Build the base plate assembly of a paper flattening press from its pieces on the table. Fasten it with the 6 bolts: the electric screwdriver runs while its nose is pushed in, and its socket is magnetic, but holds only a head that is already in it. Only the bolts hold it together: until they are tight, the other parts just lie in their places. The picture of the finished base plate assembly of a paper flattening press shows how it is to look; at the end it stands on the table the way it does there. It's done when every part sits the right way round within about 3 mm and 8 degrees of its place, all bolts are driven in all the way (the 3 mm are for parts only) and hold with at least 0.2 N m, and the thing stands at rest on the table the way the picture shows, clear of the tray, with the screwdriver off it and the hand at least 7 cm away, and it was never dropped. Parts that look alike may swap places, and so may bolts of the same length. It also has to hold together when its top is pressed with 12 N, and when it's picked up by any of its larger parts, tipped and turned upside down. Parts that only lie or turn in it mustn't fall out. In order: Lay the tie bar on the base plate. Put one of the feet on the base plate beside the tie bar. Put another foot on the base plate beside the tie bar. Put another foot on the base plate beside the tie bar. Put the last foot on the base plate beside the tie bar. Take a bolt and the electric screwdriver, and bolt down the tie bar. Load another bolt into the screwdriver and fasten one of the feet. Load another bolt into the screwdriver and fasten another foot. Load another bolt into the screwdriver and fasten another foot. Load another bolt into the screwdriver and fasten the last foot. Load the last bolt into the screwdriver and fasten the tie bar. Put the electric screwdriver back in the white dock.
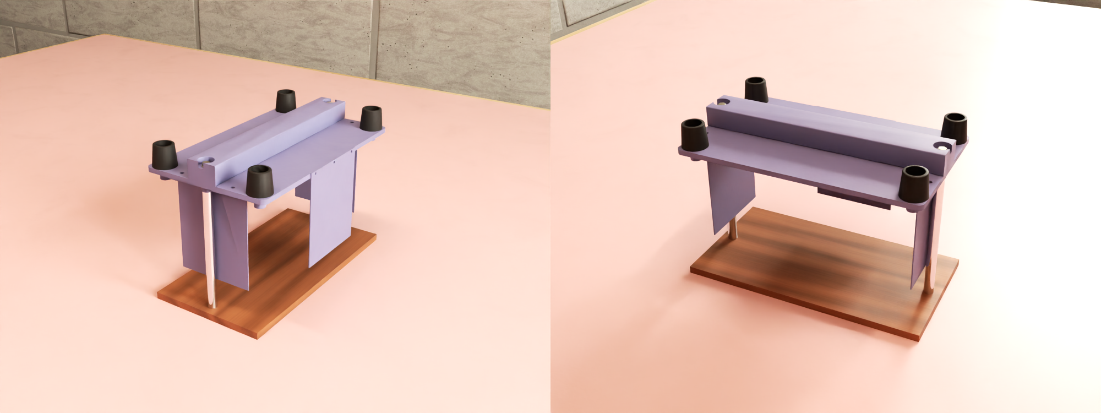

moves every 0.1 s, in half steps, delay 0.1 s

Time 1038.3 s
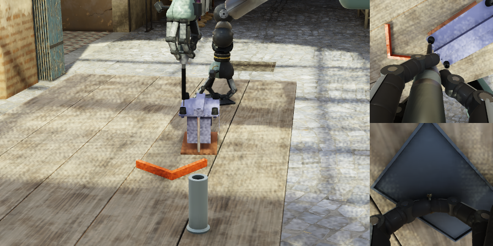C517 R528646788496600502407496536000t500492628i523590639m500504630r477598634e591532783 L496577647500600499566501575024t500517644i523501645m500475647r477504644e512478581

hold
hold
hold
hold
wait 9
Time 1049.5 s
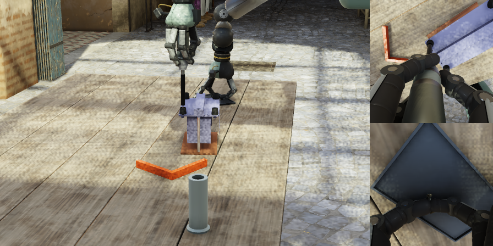C517 R528646788496600502407496536000t500492628i523590639m500504630r477598634e591531782 L495581648500600499566501575024t500517644i523501645m500475647r477504644e511478583

L503502497
L503502497
L501502496
hold
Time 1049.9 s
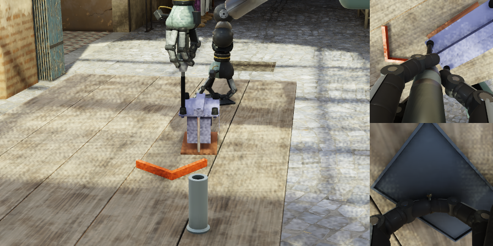C517 R528646788496600502407496536000t500492628i523590639m500504630r477598634e591531782 L495582647500600499566501575024t500517644i523501645m500475647r477504644e511479583

L501500496
L501500496
L503502497
hold
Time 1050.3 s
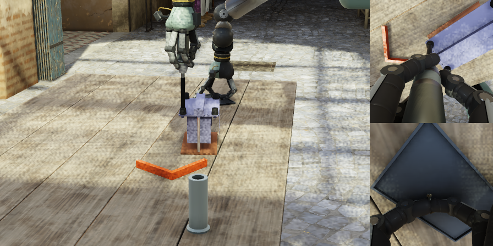C517 R528646788496600502407496536000t500492628i523590639m500504630r477598634e591531782 L495583647500600499566501575024t500517644i523501645m500475647r477504644e511479583

R501498499500500500500 L501496499
hold
L503498497
hold
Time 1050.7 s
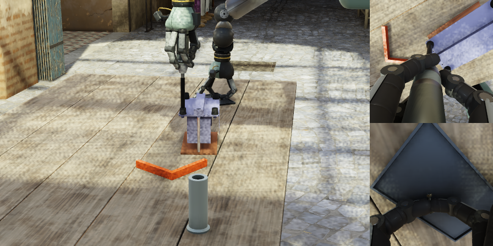C517 R528646788496600502407495536000t500492628i523590639m500504630r477597634e592531783 L495583647500600499566501575024t500517644i523501645m500475647r477504644e511479583

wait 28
L501500499
L503504497
L503506497
L503508497
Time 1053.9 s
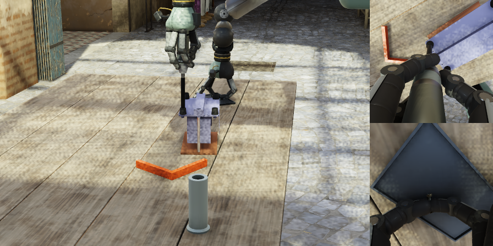C517 R528646788496600502407495536000t500492628i523590639m500504630r477597634e592531783 L495583647499600499566501575024t500517644i523501645m500475647r477504644e511480583

hold
L503506497
L503506497
hold
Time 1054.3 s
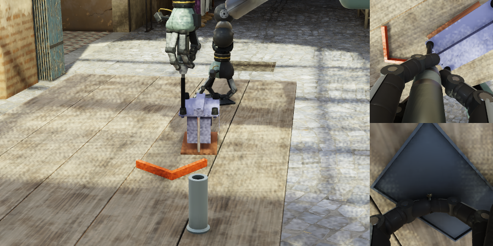C517 R528646788496600502407495536000t500492628i523590639m500504630r477597634e592531783 L495584647499600499566501575024t500517644i523501645m500475647r477504644e511480583

L501508496
hold
hold
L501506493
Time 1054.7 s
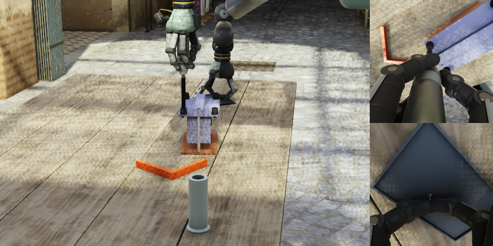C517 R528646788496600502407495536000t500492628i523590639m500504630r477597634e591531783 L495584647500600499566501575024t500517644i523501645m500475647r477504644e511480583

L501508493
L503508494
L504508496
hold
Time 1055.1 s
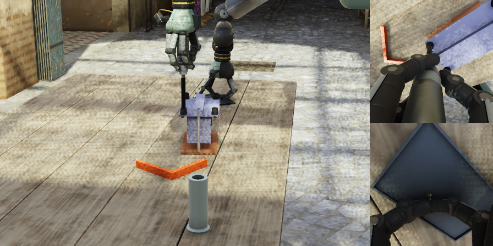C517 R528646788496600502407495536000t500492628i523590639m500504630r477597634e591531783 L495584647500600499566501575024t500517644i523501645m500475647r477504643e511480583

L503508497t500483493
L503508497
hold
L501508496r500499500
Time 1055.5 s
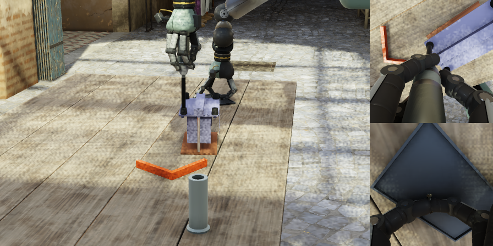C517 R528646788496600502407495536000t500492628i523590639m500504630r477597634e591531783 L495584648499600499566501575024t500517644i523501645m500475647r477504643e511480583

hold
L500508494
hold
L500508494
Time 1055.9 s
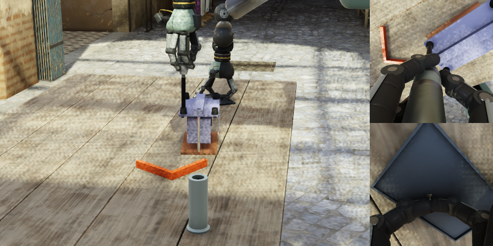C517 R528646788496600502407495536000t500492628i523590639m500504630r477597634e591531783 L495584648500600499566501575024t500517644i523501645m500475647r477504643e511480583

L500508492t500480490i500507495m500521495r500504498
hold
Li500506497
L503510494i500501500
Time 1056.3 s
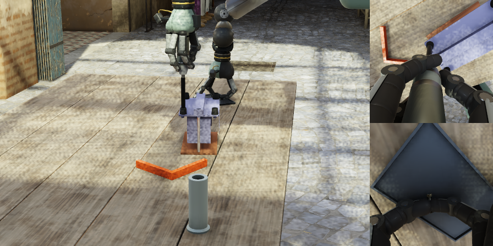C517 R528646788496600502407495536000t500492628i523590639m500504630r477597634e591531783 L495584647500600499566501575024t500517644i523505642m500475647r477505643e511480583

Lt500479490m500522494
L501508496
L501508496
Lt500480490r500502499
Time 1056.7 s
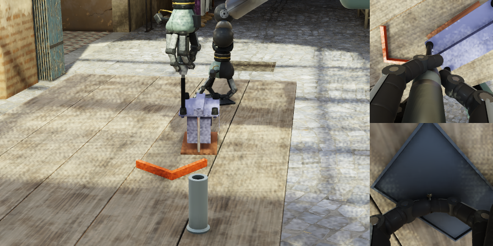C517 R528646788496600502407495536000t500492628i523590639m500504630r477597634e591531782 L495584647500600499566501576024t500516644i523505643m500475647r477506642e511480583

Li500500501
hold
Li500499500
Le490574485
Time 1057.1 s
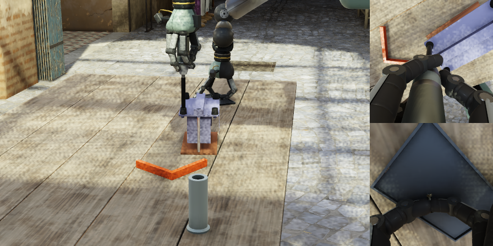C517 R528646788496600502407495536000t500492628i523590639m500504630r477597634e591531783 L495584647500600499566501575024t500517644i523505644m500475647r477506642e511480583

hold
hold
Li500504498m500521495
hold
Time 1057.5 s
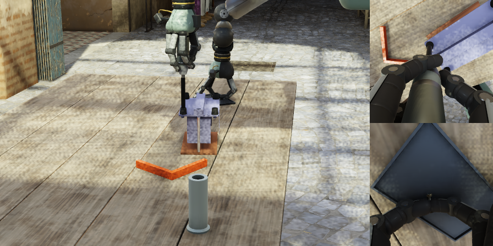C517 R528646788496600502407495536000t500492628i523590639m500504630r477597634e592532783 L495584647500600499566501575024t500516644i523504643m500475647r477506642e510489580

hold
Li500502499
hold
L501510496
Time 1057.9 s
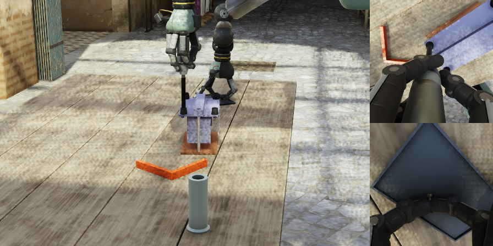C517 R528646788496600502407495536000t500492628i523590639m500504630r477597634e592532783 L495584647500600499566501575024t500516644i523505642m500475648r477506642e510489580

hold
hold
hold
hold
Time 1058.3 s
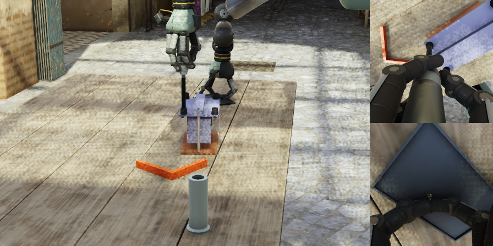C517 R528646788496600502407495536000t500492628i523590639m500504630r477597634e592532783 L495584647500600499566501575024t500516644i523505642m500474648r477506642e510489581

Li500503499
L501508493
hold
hold
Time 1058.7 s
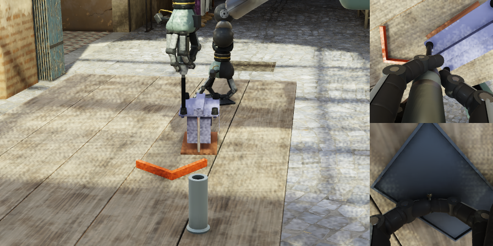C517 R528646788496600502407495536000t500492628i523590639m500504630r477597634e592532783 L495584647500600499566501575024t500516644i523506643m500475648r477506642e510489580

L501510496
hold
hold
L500510492
